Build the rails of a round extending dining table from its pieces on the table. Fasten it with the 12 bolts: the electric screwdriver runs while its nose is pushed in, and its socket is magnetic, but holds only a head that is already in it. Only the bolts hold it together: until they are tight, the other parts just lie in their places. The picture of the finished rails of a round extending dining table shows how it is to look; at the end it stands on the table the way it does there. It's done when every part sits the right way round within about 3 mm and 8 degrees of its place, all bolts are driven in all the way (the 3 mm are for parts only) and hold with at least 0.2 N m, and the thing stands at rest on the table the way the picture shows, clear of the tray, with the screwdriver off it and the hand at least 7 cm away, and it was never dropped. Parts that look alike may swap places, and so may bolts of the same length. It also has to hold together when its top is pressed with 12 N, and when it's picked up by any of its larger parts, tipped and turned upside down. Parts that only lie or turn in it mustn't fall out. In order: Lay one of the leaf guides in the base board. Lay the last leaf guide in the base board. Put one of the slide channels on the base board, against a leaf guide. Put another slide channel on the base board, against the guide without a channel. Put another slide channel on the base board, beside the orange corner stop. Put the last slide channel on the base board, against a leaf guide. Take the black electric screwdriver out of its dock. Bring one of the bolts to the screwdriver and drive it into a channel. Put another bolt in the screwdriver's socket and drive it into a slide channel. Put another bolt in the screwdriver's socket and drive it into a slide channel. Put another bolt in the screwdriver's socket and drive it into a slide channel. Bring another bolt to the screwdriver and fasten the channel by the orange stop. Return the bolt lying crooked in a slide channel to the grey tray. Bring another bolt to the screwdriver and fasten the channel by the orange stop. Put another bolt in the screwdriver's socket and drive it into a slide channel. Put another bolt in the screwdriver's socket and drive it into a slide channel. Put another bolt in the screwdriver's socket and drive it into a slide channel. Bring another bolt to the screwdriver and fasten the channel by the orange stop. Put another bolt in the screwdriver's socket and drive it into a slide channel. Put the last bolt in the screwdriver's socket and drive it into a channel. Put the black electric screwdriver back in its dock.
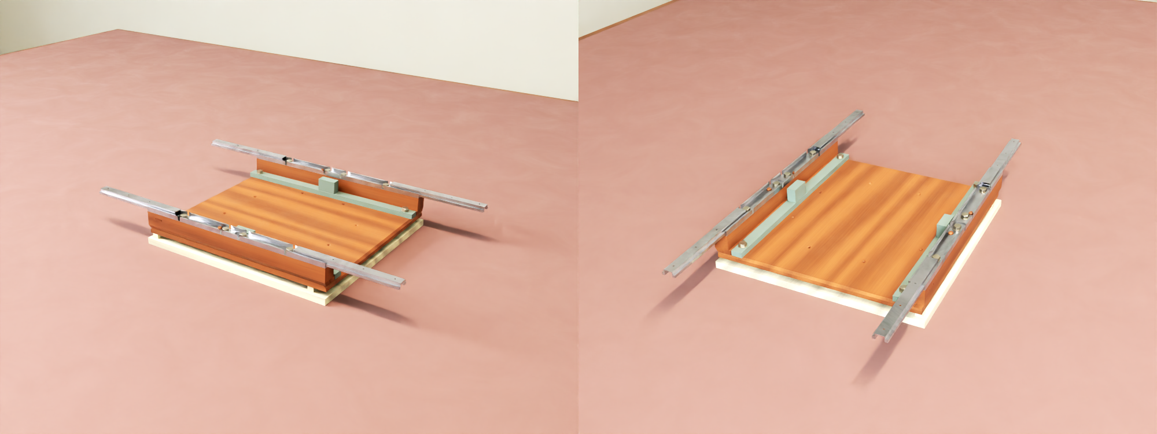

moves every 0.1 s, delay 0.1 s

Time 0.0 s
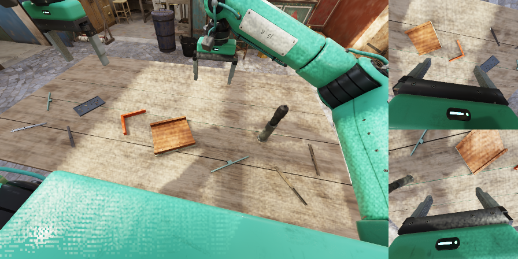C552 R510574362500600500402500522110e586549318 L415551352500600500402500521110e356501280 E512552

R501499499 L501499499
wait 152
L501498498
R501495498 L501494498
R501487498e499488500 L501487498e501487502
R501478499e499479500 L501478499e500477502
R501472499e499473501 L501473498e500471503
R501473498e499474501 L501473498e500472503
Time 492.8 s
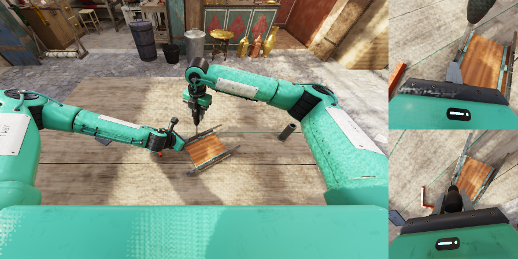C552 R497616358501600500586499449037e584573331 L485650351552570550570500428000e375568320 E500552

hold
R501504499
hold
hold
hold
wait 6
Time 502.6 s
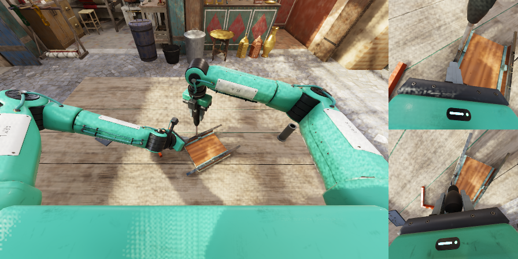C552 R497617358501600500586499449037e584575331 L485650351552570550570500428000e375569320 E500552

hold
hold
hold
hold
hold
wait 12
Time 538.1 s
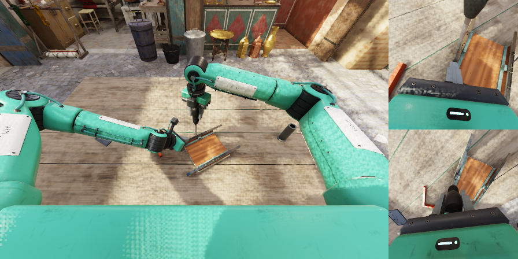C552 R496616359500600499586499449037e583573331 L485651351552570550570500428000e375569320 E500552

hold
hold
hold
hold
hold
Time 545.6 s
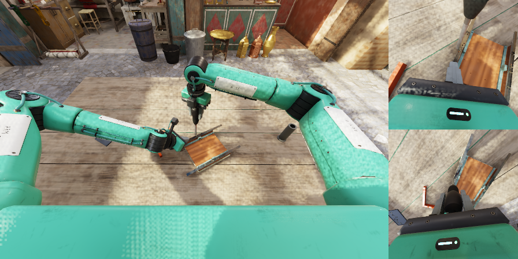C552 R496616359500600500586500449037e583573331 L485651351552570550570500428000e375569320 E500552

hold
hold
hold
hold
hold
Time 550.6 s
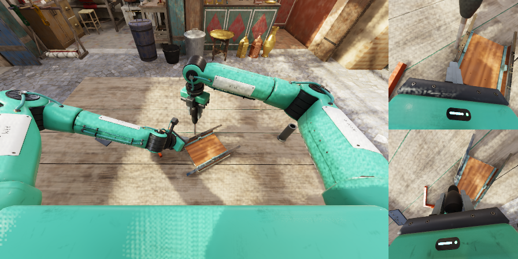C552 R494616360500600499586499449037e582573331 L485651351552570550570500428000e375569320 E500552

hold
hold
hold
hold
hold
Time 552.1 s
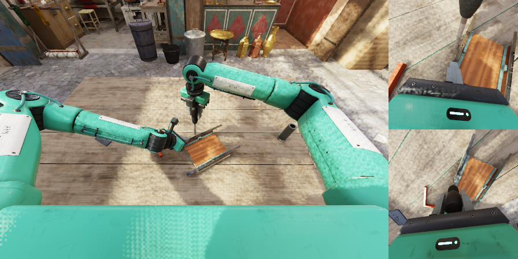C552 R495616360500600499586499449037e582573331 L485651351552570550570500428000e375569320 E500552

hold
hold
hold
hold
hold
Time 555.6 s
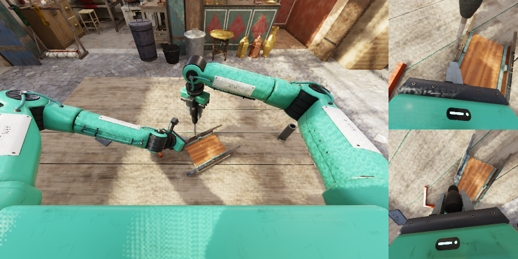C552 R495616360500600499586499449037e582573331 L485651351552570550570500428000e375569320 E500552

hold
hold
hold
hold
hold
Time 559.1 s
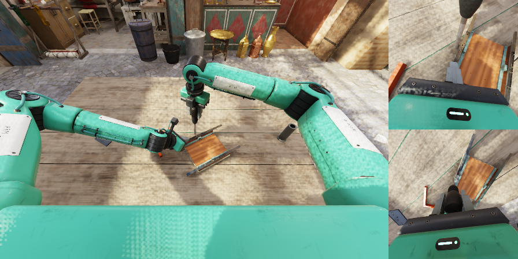C552 R495616360500600499586499449037e582573331 L485651351552570550570500428000e375569320 E500552

hold
hold
hold
hold
hold
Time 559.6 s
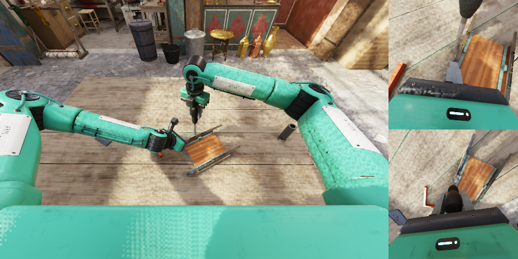C552 R495616360500600499586499449037e582573331 L485651351552570550570500428000e375569320 E500552

hold
hold
hold
hold
hold
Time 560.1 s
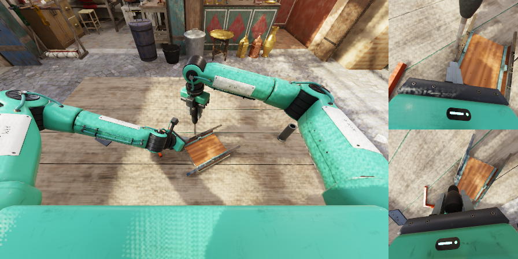C552 R495616360500600499586499449037e582573331 L485651351552570550570500428000e375569320 E500552

hold
hold
hold
hold
hold
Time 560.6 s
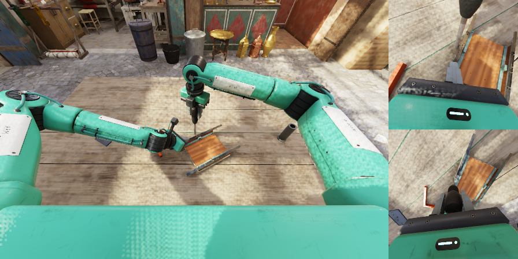C552 R495616360500600499586499449037e582573331 L485651351552570550570500428000e375569320 E500552

hold
hold
hold
hold
hold
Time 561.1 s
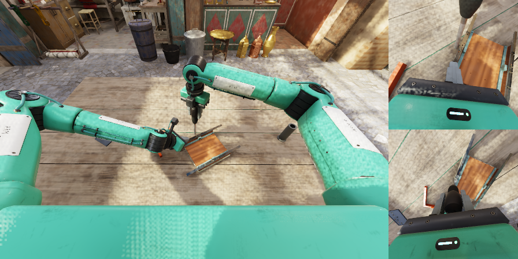C552 R495616360500600499586499449037e582573331 L485651351552570550570500428000e375569320 E500552

hold
hold
hold
hold
hold
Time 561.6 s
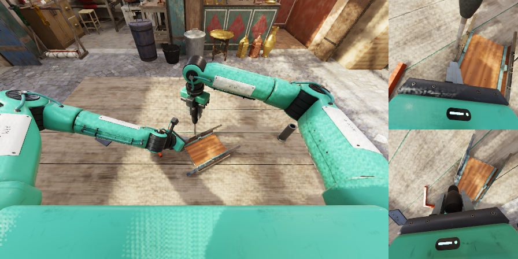C552 R495616360500600499586499449037e582573331 L485651351552570550570500428000e375569320 E500552

R501500499500500501500
R501500499499500501500
R501500499499500501500
R501499498
hold
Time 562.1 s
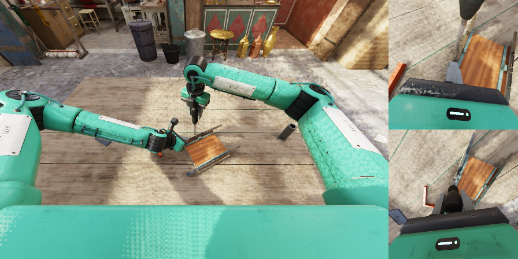C552 R495616360499600498586500449037e582573331 L485651351552570550570500428000e375569320 E500552

hold
R501499499
R502499498
hold
hold
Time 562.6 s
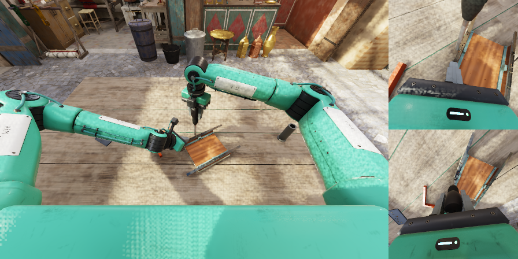C552 R495616359499600498586500449037e583574331 L485651351552570550570500428000e375569320 E500552

R501498499
R502498498
hold
hold
hold
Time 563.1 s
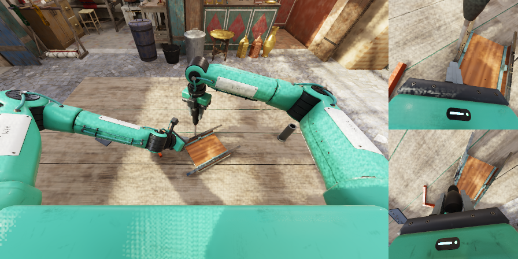C552 R496616359498600499586501449037e584574331 L485651351552570550570500428000e375569320 E500552

hold
hold
hold
hold
hold
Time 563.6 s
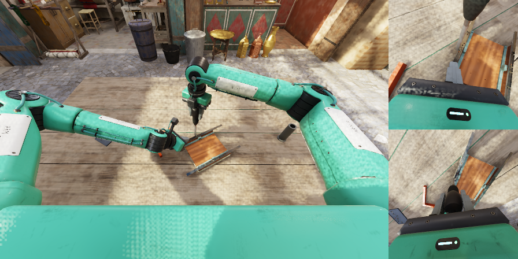C552 R496616359498600499586501449037e584574331 L485651351552570550570500428000e375569320 E500552

hold
hold
hold
hold
hold
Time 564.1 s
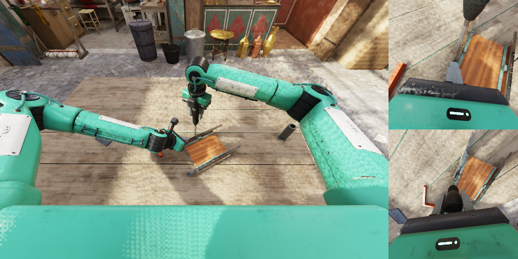C552 R496616359498600499586501449037e584574331 L485651351552570550570500428000e375569320 E500552

hold
hold
hold
hold
hold
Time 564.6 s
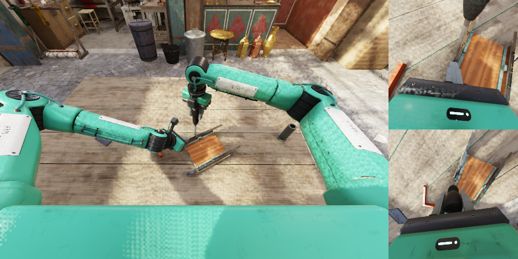C552 R496616359498600499586501449037e584574331 L485651351552570550570500428000e375569320 E500552

hold
hold
hold
hold
hold
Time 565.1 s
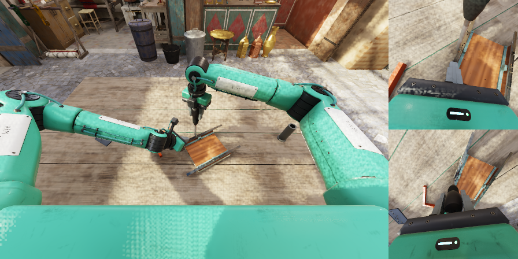C552 R496616359498600499586501449037e584574331 L485651351552570550570500428000e375569320 E500552

hold
hold
hold
hold
hold
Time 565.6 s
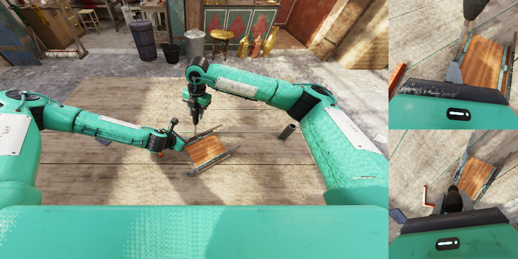C552 R496616359499600499586501449037e584574331 L485651351552570550570500428000e375569320 E500552

hold
hold
hold
hold
hold
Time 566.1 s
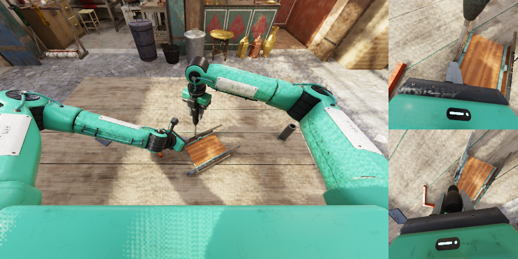C552 R496616359499600499586501449037e584574331 L485651351552570550570500428000e375569320 E500552

hold
hold
hold
hold
hold
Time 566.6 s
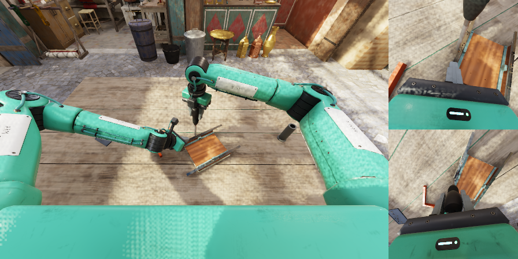C552 R496616359499600499586501449037e584574331 L485651351552570550570500428000e375569320 E500552

hold
hold
hold
hold
hold
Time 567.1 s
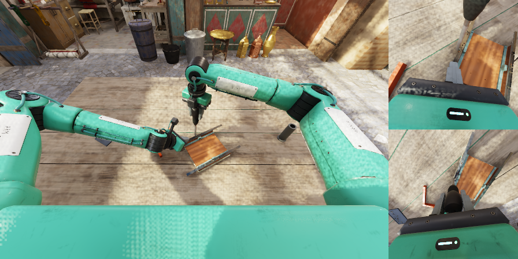C552 R496616359499600499586501449037e584574331 L485651351552570550570500428000e375569320 E500552

hold
hold
hold
hold
hold
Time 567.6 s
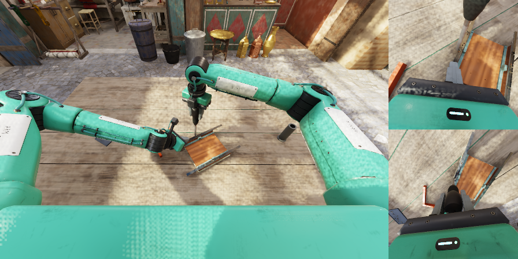C552 R496616359499600499586501449037e584574331 L485651351552570550570500428000e375569320 E500552

hold
hold
R501498500
hold
R501499501
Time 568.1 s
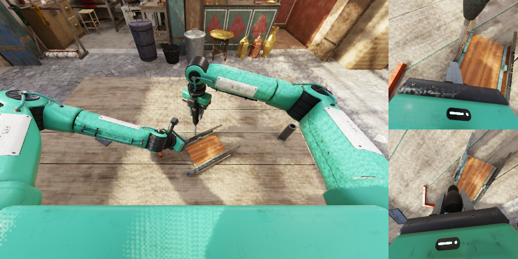C552 R496616359499600499586500449037e584574331 L485651351552570550570500428000e375569320 E500552

R501499501
R502499500
hold
hold
hold
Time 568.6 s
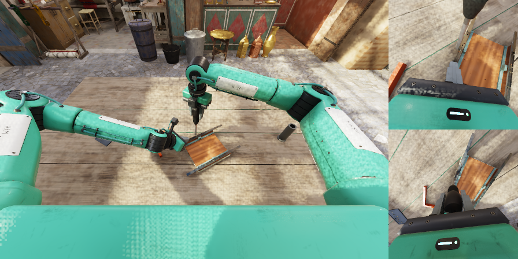C552 R496616359498600499586501449037e584574330 L485651351552570550570500428000e375569320 E500552

R501499498
hold
R502499498
hold
R502499498
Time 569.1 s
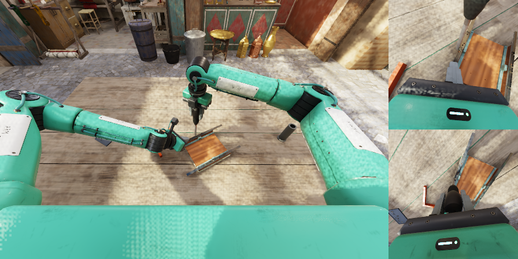C552 R496616359498600499586501449037e585574330 L485651351552570550570500428000e375569320 E500552

R502499498
R502498498
R502498498
R502499498
hold
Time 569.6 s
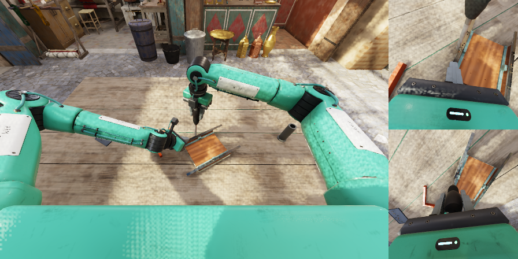C552 R496616359498600499586502449037e585574330 L485651351552570550570500428000e375569320 E500552

hold
hold
hold
hold
hold
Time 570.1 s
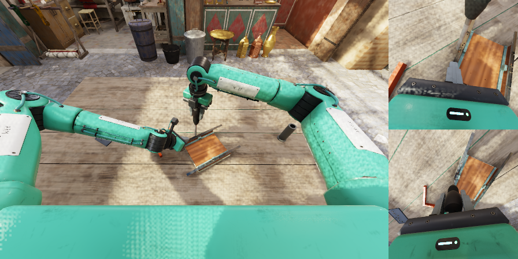C552 R496616359498600499586502449037e585574330 L485651351552570550570500428000e375569320 E500552

hold
hold
hold
hold
hold
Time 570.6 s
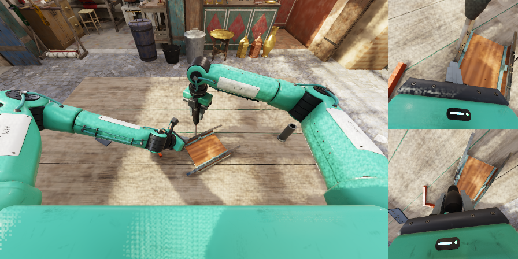C552 R496616359498600499586502449037e585574330 L485651351552570550570500428000e375569320 E500552

hold
hold
hold
hold
hold
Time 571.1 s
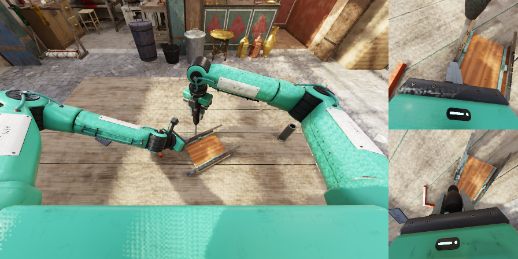C552 R496616359498600499586502449037e585574330 L485651351552570550570500428000e375569320 E500552

hold
hold
hold
hold
hold
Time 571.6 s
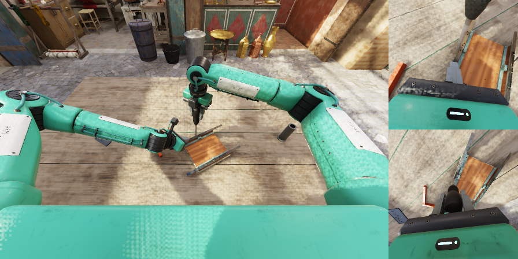C552 R496616359498600499586502449037e585574330 L485651351552570550570500428000e375569320 E500552

hold
hold
hold
hold
hold
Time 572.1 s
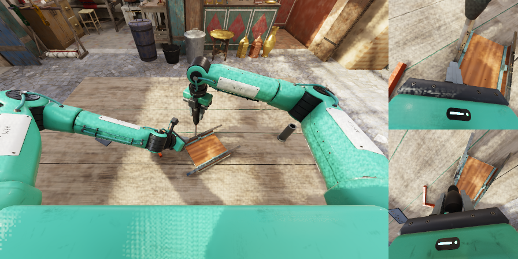C552 R496616359498600499586502449037e585574330 L485651351552570550570500428000e375569320 E500552

hold
hold
hold
hold
hold
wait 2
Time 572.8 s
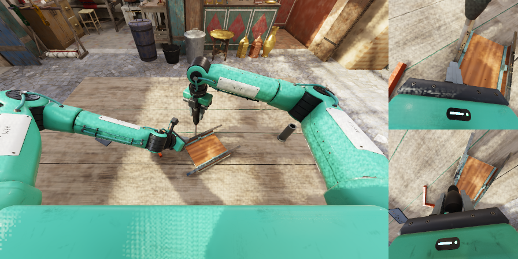C552 R496616359498600499586502449037e585574330 L485651351552570550570500428000e375569320 E500552

hold
hold
hold
hold
hold
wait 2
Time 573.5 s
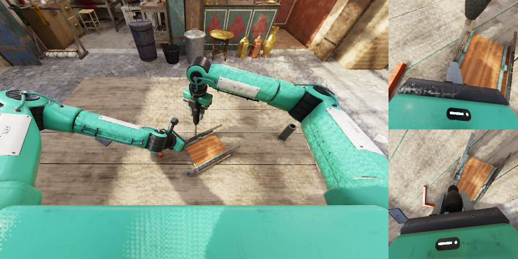C552 R496616359498600499586502449037e585574330 L485651351552570550570500428000e375569320 E500552

hold
hold
hold
hold
hold
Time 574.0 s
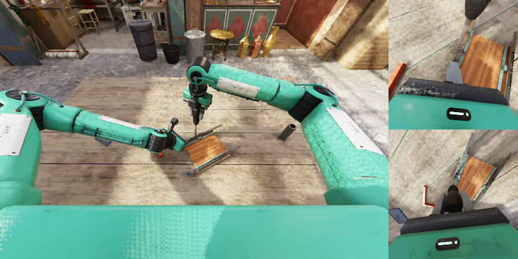C552 R496616359498600499586502449037e585574330 L485651351552570550570500428000e375569320 E500552

hold
hold
hold
hold
R501499499
